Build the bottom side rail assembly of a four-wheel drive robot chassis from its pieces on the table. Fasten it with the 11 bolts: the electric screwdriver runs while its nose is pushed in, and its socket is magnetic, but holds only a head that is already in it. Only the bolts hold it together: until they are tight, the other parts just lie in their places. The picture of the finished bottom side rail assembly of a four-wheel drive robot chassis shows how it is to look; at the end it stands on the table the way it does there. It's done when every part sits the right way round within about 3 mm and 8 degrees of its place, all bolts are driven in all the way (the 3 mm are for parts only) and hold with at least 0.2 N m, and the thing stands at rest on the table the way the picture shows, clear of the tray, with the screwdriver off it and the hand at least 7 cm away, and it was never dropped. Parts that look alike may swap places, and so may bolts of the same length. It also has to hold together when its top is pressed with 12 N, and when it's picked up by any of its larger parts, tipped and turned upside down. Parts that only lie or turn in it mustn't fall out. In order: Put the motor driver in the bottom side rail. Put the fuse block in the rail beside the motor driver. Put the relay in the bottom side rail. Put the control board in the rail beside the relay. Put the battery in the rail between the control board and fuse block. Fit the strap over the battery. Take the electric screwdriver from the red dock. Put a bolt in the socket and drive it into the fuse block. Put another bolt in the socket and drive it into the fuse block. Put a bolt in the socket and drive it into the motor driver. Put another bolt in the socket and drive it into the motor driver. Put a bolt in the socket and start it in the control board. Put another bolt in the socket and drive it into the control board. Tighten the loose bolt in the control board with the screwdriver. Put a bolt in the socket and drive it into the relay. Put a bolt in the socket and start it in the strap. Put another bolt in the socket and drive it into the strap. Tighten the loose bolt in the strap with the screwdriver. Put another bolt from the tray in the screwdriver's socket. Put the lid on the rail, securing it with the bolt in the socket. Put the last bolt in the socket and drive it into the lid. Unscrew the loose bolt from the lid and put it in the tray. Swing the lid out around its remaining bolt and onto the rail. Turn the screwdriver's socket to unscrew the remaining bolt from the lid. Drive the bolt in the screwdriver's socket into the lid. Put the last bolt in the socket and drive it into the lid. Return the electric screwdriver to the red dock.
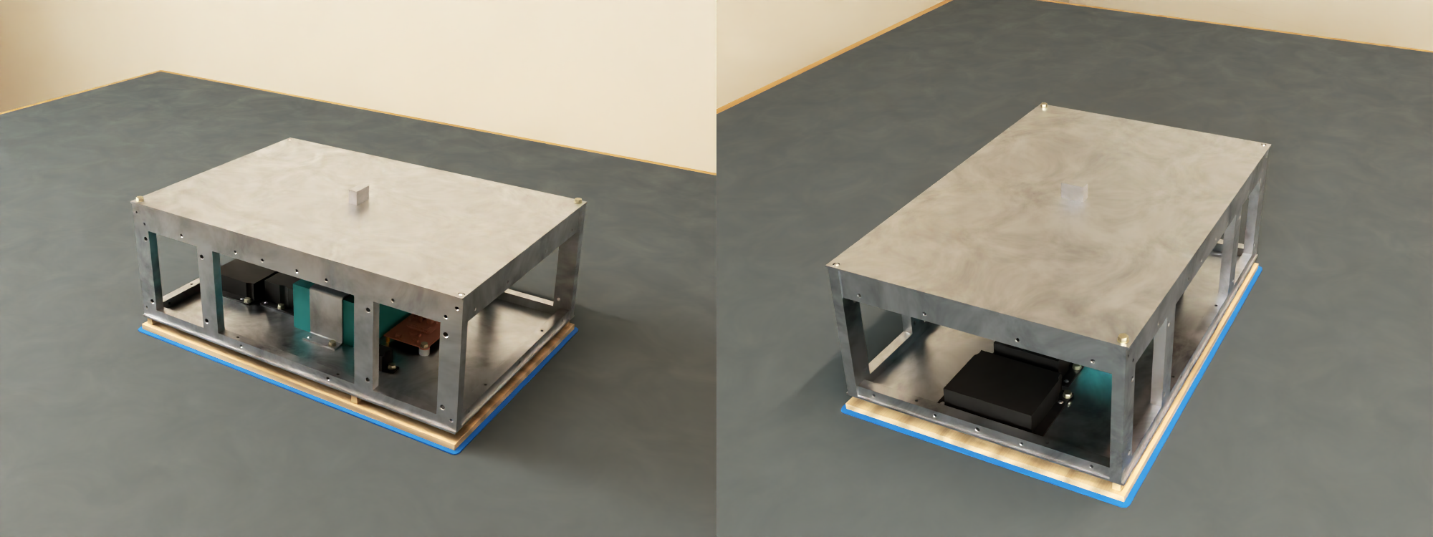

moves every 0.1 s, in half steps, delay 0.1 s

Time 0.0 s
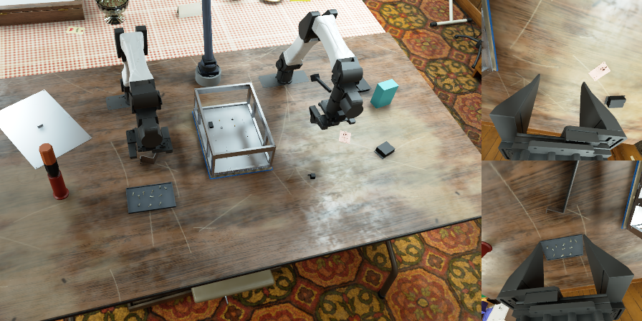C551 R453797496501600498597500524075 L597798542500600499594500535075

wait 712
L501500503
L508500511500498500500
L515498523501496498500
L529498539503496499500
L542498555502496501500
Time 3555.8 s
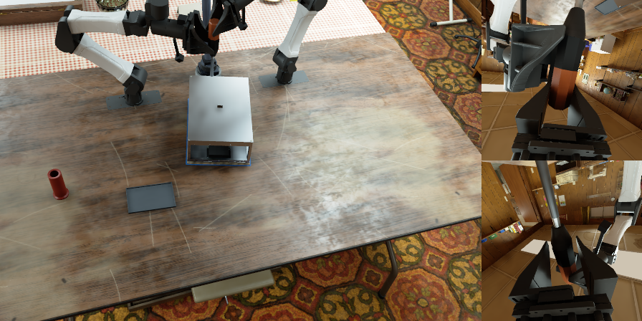C551 R500752567598500481519499598050 L499738566425531442561500421034

R501498503500498500460
R501498503500498500460
R500498500500500500460
R500500500500500500466
hold
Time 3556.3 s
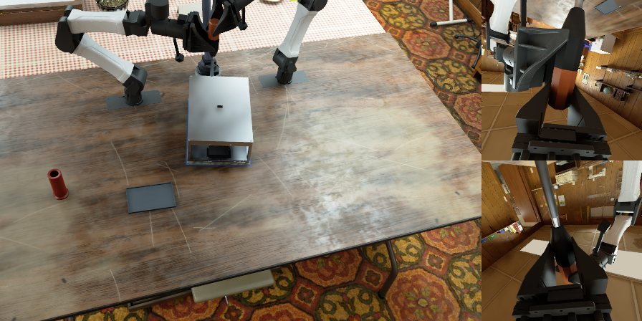C551 R500752567598500482518499598034 L499737566425531442561500421034

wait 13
R502498501 L492470494
R502488501498500495500 L493478496494500508500
R503478499498500490500 L496486498497500505500
R504468500497500487500 L499494497499500502500
R504460500496500485500 L500500500500500500500
R503460499496500485500 L500502500
L500502500500500500516
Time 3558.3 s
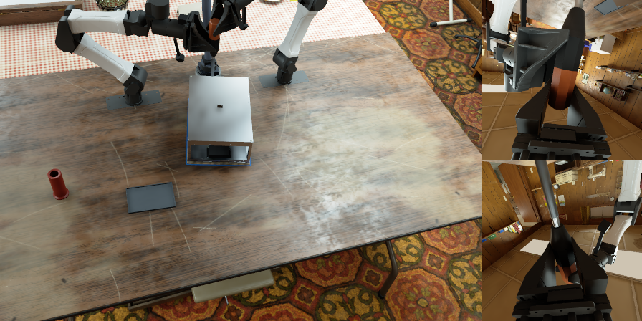C551 R501752567598499482518499598034 L500737566425531442561499421034

R503464499496500485500
hold
hold
hold
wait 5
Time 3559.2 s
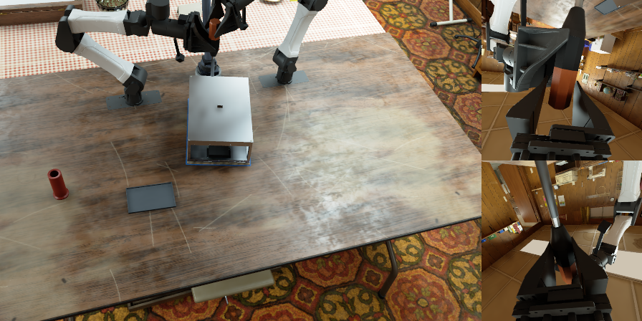C551 R501752567598500482518499598034 L500737566425531442561499421050

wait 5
L504500502
L508498506
L518496513
L525494517
L531492522
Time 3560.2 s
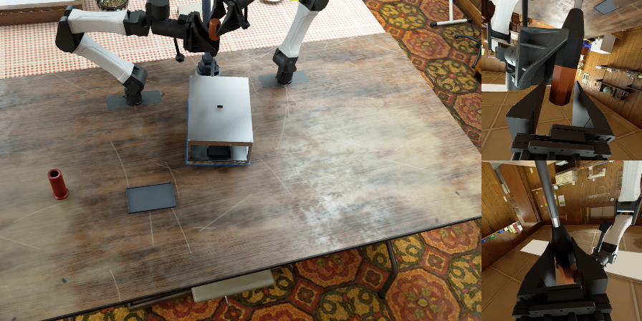C551 R501752567598500482518499598034 L502737568425531442561499421050

L535490524
L535490524
L531490522
L523492516
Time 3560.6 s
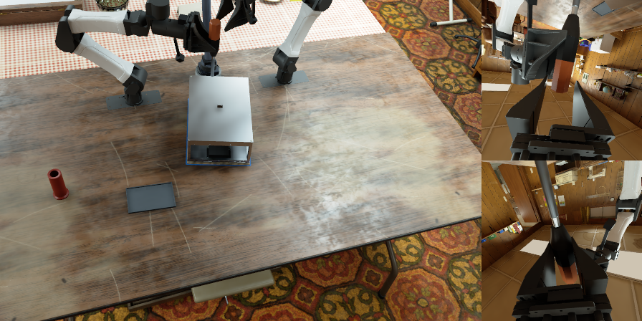C551 R501752567598500482518499598034 L508735572425531442561499421050

L517494511
hold
L505498503
hold
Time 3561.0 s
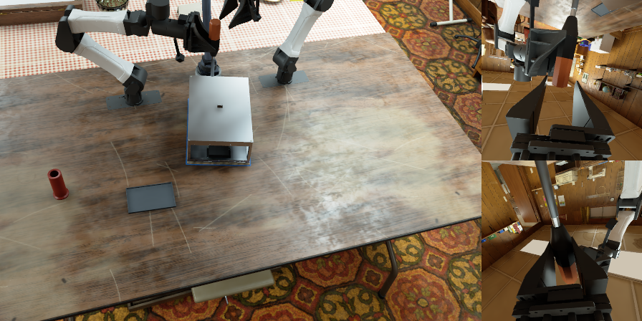C551 R501752567598500482518499598034 L510734574425531442561500421050

hold
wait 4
L501500503501502498500
hold
hold
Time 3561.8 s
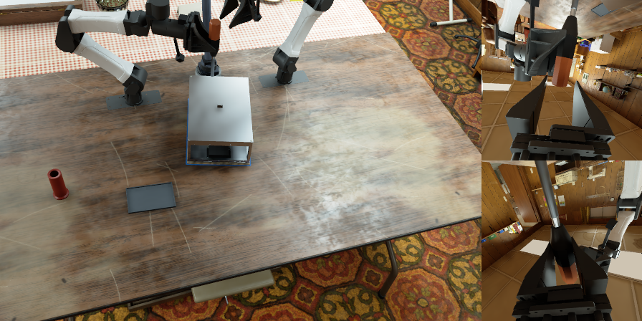C551 R501752567598500482518499598034 L511733574425532443560500420050

L500500500500500500500
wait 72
R500460491496502485500 L503504499
R493460479497508483500 L505508498503500499500
R481458457497514483500 L513518496506496496500
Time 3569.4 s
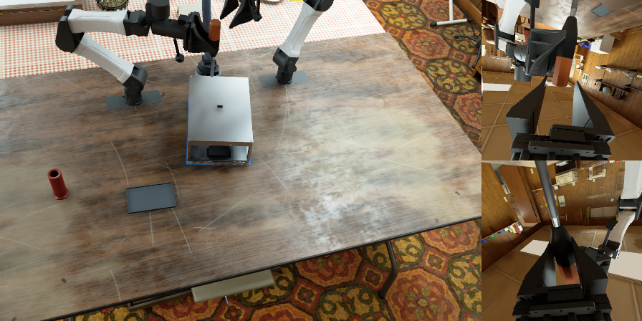C551 R500752566598500481519499598034 L511734574425532443561500420050

R470456435497522483500 L523532489511494492500
R456456418497530483500 L533554483515490488500
R443454404496536485500 L542570479522486487500
R435456402496538487500 L552580477527480487500
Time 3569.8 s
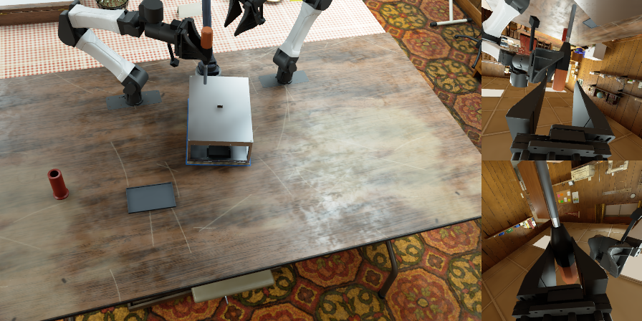C551 R493752553594500465535497594034 L516740572430540441565502424050

R434458404495538488500 L562582475529476488500
R430460409494538490500 L568582476530474488500
R425458413493538492500 L568578481531472491500
R422458414495536493500 L567570487530470493500
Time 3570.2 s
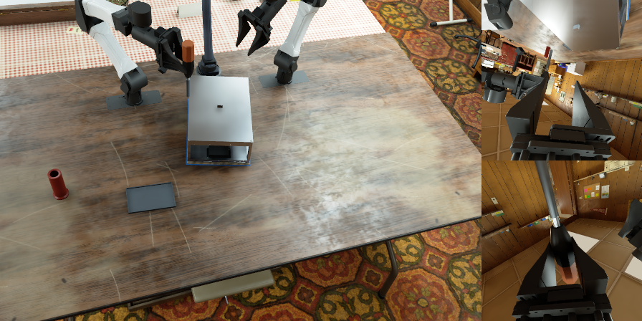C551 R480751536581502441559495581034 L528755567444557440577510437050

R420458415494536495500 L565564490529470492500
R414458417493536496500 L564558492527470491500
R410458421492536498500 L565554490528468489500
R406458424493534501500 L566554489526468488500
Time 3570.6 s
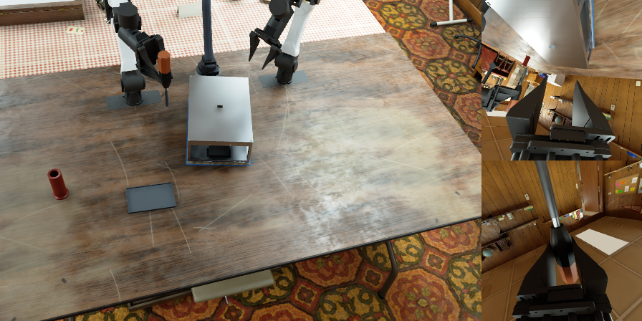C551 R463749521564506423577492563034 L540765566459570442589516456050

R402458428492534503500 L570554486527470487500
R400462432489534504500 L572550487529472483500
R398470435489534504500 L570544486530474481500
R398476435488536505500 L571542489530476481500
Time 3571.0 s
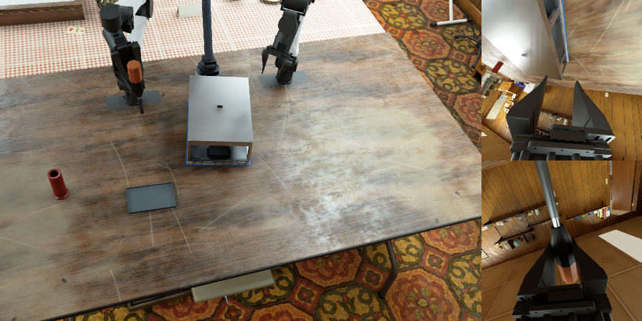C551 R444748508543511410590491542034 L552774563477583449596513477050

R396478436489536508500 L572542491531478482500
R398480435487536509500 L572544496533480483500
R401480434486538511500 L572544498533480483500
R401482430483538512500 L572546505534480486500
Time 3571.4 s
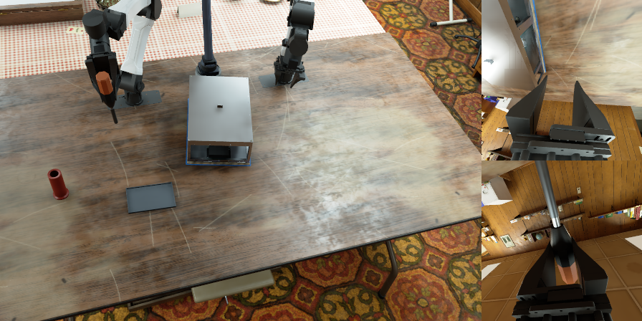C551 R425751498520515403598492519034 L564781561493593465600505493050

R397484428480540512500 L572546509535480488500
R401486425478540513500 L564546515533480492500
R406488428476540512500 L555540516529482497500
R410488430471538512500 L541532516521486497500
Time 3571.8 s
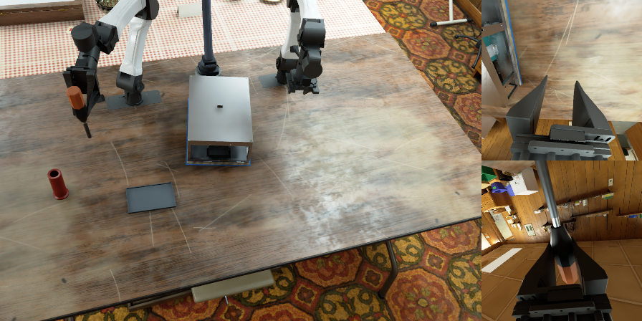C551 R408755486494513401600498494034 L576789563502599485600499507050

R413488429470538512500 L527524514514490498500
R420486433469534509500 L515514510509494500500
R427484441467530508500
R446480452470522507500
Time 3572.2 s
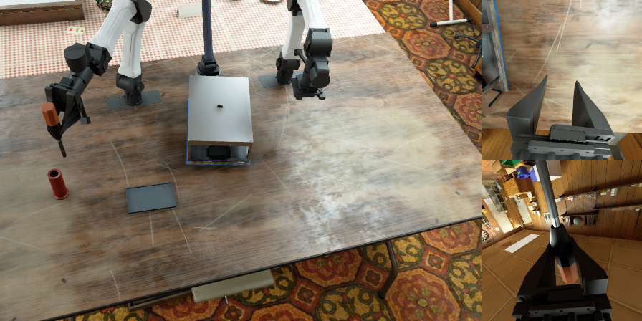C551 R392761474471505405596500471034 L581792564503600494599498513050

R461476467472516506500
R477468479
hold
hold
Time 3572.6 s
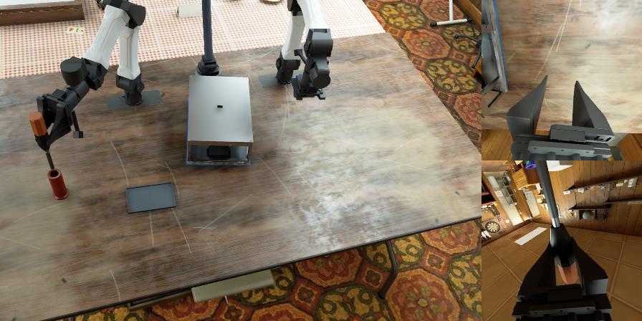C551 R386765469462499407593499462034 L581792564503600494599498513050

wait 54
R496458494
R496464494
R496472494
R499480493482500504500
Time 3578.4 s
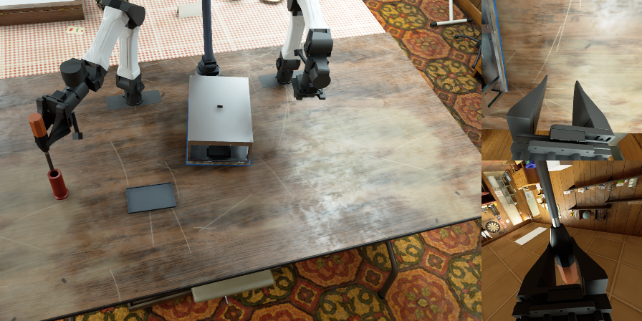C551 R386766469462499407593499462034 L581792564503600494599498513050

R499488493
R496496494
R498502495
R499506493
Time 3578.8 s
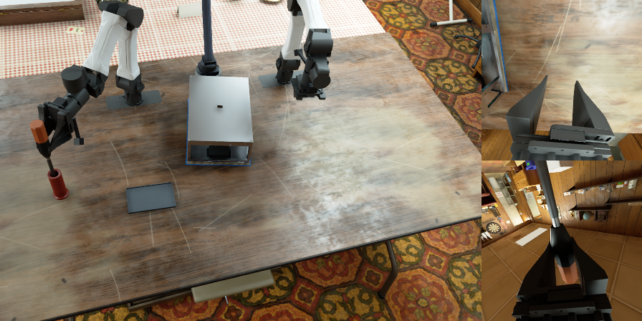C551 R386773468462499407593499462034 L581792564503600494599498513050

R496512494484500505500
R496516494
R498520495
R497520496
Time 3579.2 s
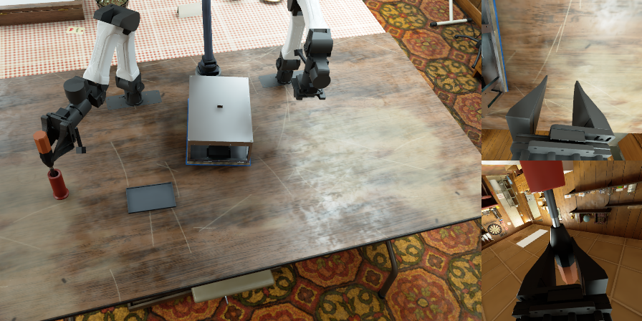C551 R386783468462500407593499462034 L581792564503600494599498513050

R497512496484500505500
R499504497486500506500
R499496497488500505500
R498490499489500504500
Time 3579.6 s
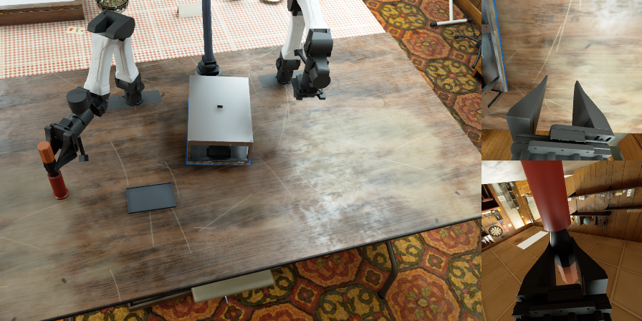C551 R386793468462501407593499462034 L581792564503600494599498513050

R499486497489500504500
R497490496492500503500
R496494498
R499492497
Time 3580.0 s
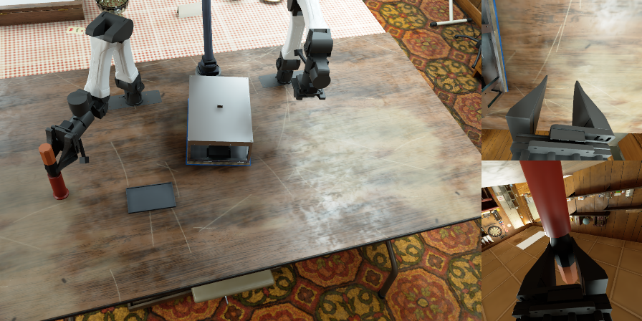C551 R386795468463501407593499463034 L581792564503600494599498513050

hold
hold
hold
R498492499497502501500
hold
R496492498
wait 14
R496494498497500501528
R501498498
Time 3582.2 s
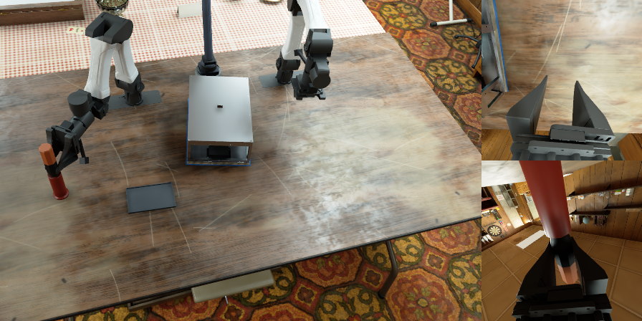C551 R386795468463500407593499463034 L581792564503600494599498513050

R505500498500500500500
hold
hold
R500500500
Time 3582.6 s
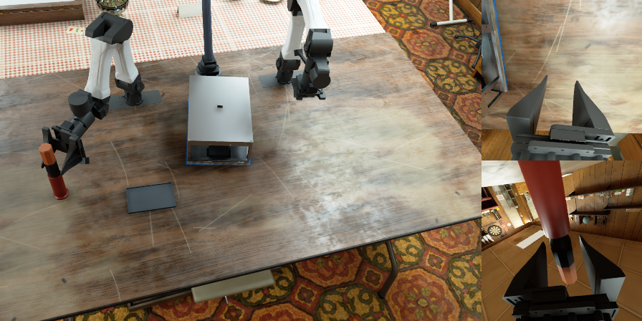C551 R387796468463500407593499463062 L581792564503600494599498513050

R502500501
R503500504
R504500511
R505500521
R508498529
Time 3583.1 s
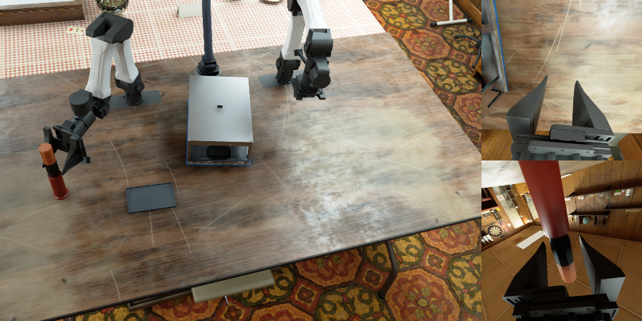C551 R387796469463500407593499463062 L581792564503600494599498513050

R511496537
R512496542
R511496539
R510498534
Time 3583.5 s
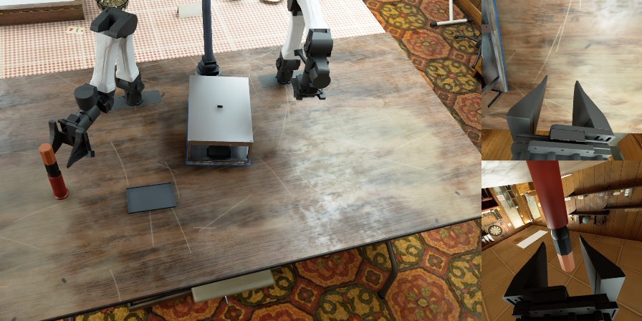C551 R390796476463500407593499463062 L581792564503600494599498513050

R510498525
R507500517
hold
R503500504
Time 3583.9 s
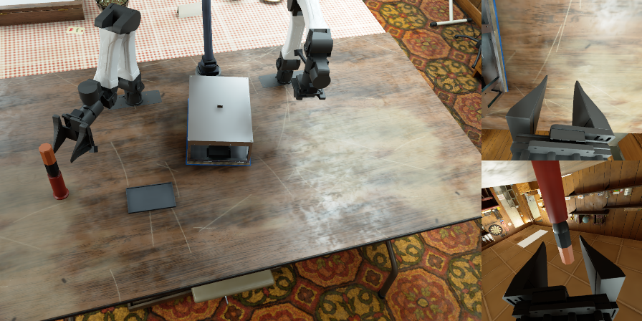C551 R391795481463500407593499463062 L581792564503600494599498513050

hold
hold
hold
hold
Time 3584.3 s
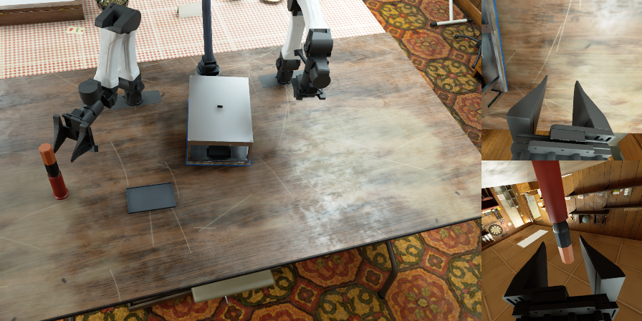C551 R391795481463500407593499463062 L581792564503600494599498513050

hold
hold
hold
hold
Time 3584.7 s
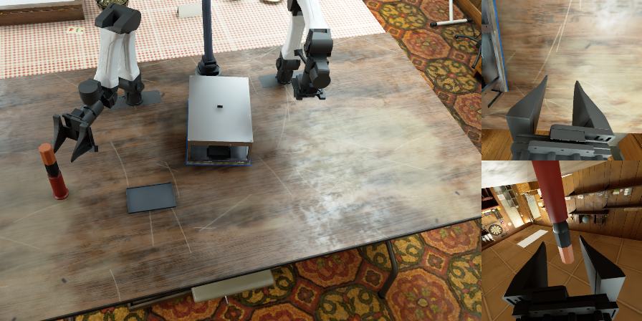C551 R391795481463500407593499463062 L581792564503600494599498513050

done
